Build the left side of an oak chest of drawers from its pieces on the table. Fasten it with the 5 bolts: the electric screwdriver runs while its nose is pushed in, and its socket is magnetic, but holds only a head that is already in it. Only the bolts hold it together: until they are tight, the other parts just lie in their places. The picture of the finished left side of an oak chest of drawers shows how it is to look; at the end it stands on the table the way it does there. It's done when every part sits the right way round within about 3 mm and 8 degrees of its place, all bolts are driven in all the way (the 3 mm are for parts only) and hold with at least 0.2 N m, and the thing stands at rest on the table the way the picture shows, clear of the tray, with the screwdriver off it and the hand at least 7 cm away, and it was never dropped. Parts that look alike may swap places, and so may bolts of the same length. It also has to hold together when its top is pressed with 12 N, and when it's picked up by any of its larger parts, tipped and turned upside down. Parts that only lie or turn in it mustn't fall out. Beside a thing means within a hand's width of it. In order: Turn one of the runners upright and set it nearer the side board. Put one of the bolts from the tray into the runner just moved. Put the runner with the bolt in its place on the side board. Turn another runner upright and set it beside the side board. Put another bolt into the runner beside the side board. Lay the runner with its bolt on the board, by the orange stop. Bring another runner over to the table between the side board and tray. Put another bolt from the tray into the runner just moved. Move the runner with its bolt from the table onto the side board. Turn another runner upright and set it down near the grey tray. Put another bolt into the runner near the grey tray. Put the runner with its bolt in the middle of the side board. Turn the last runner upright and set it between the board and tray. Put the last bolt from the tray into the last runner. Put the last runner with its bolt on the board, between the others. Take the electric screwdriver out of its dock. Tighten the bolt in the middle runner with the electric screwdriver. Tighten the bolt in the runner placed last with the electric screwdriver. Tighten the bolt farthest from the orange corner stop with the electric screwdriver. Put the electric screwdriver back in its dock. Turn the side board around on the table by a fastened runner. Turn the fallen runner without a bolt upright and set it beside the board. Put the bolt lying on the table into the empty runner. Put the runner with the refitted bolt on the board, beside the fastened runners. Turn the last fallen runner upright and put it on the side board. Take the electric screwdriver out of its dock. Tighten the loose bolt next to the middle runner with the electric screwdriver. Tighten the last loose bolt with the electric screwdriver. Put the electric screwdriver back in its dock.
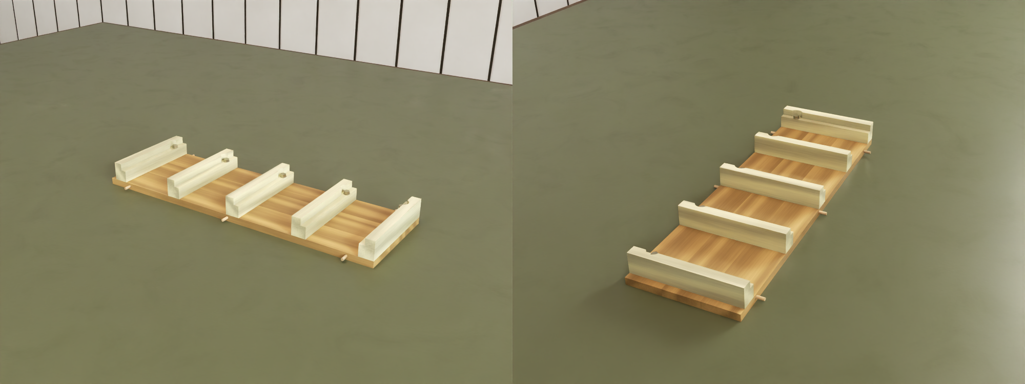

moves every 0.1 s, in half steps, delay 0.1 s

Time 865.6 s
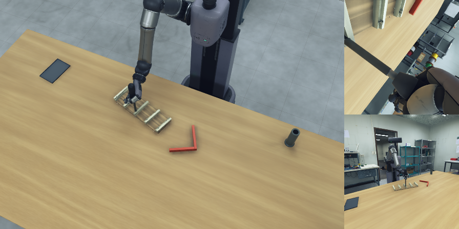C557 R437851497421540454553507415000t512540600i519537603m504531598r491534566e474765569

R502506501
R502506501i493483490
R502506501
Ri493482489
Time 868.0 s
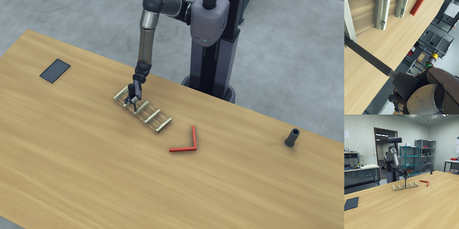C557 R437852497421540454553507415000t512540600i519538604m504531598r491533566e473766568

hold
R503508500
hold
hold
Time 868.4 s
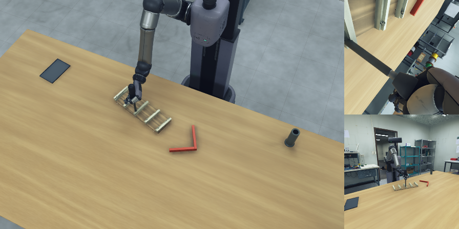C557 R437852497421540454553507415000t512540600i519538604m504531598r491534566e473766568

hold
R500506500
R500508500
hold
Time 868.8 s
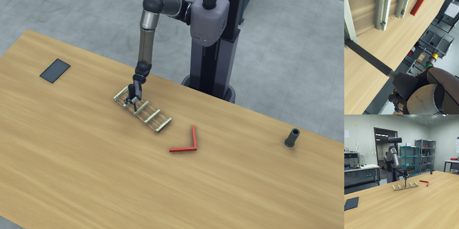C557 R437852497421540454553507415000t512540600i519538604m504531598r491534566e473766568

hold
R502508501
R502510501
hold
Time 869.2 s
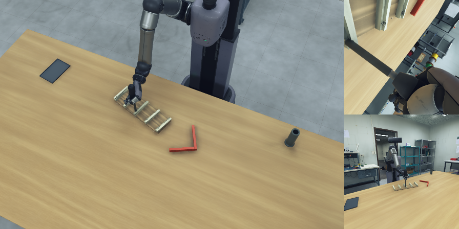C557 R437853497421540454553507415000t512540600i519538604m504531598r491534566e473767568

hold
hold
hold
hold
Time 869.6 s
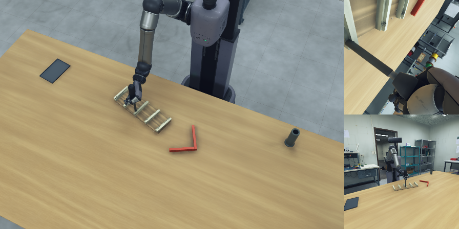C557 R437853497421540454553507415000t512540600i519538604m504531598r491534566e473767568

hold
hold
hold
hold
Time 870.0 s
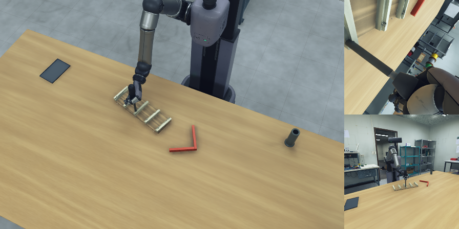C557 R437853497421540454553507415000t512540600i519538604m504531598r491534566e473767568

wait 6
R502506501
R503500502
R500494503501500498500
R492496501501500488500
R480502503501500476500
R469508502500500463500
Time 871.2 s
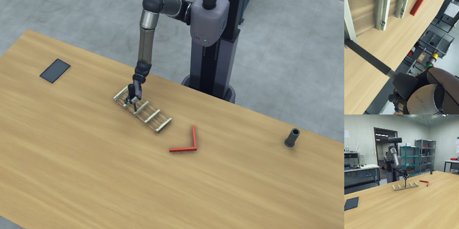C557 R436852497422543454553506415000t512540600i519538604m504531598r491534566e471766570

R462514501501500456500
R462518501500500453500
R462520501500500453500
R466522502500500457500
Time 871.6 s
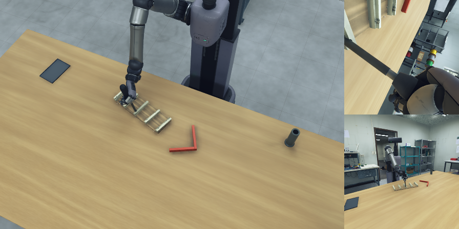C557 R430855497434560454553493415000t512540600i519538604m504531598r491534566e456770579

R470518503500500463500
R482512501501500476500
R492502501
R497494500
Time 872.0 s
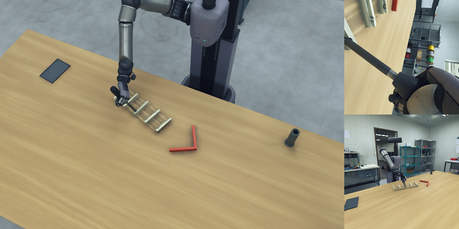C557 R425859497446571454551484415000t512540600i519538604m504531598r491534566e446777587

R499488502
R496480502
R493472502
R490466503
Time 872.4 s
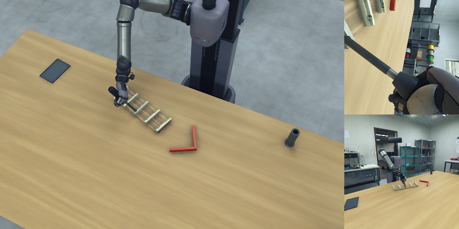C557 R424857497447572454551483415000t512540600i519538604m504531598r491534566e445777589

R489466502
R492474501
hold
hold
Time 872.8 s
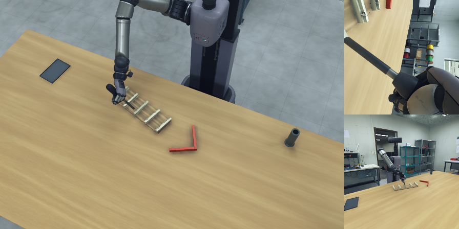C557 R422853497447571454551483415000t512540600i519538604m504531598r491534566e445776591

hold
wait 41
R503490502
R504476505499500504500
R502460517499500514500
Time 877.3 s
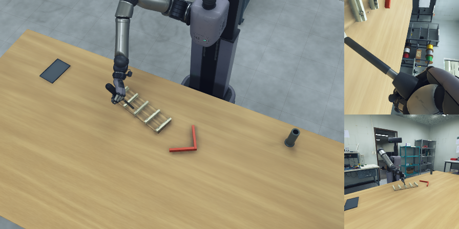C557 R422853497447571454551483415000t512540600i519538604m504531598r491534566e445775592

R504448535500500527500
R501448556500500540500e558428509
R500460570500500547500
R496478575500502550500
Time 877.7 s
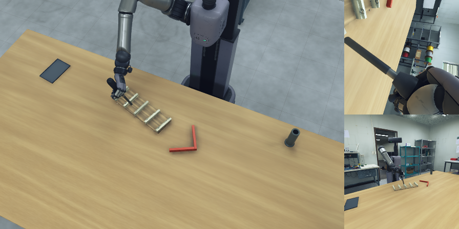C557 R422845503437562453553491416000t512540600i519538604m504531598r491534566e453765593

R497498570500502547500
R497512558500502540500
R499524542502500531500
R501528526500500523500
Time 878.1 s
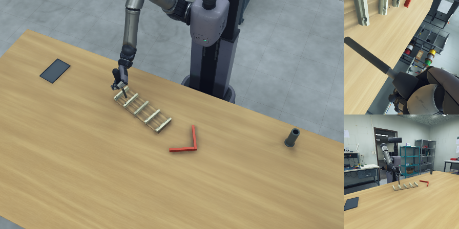C557 R421845514423543453553505416000t512540600i519538604m504531598r491534566e460760589

R502520514
hold
hold
hold
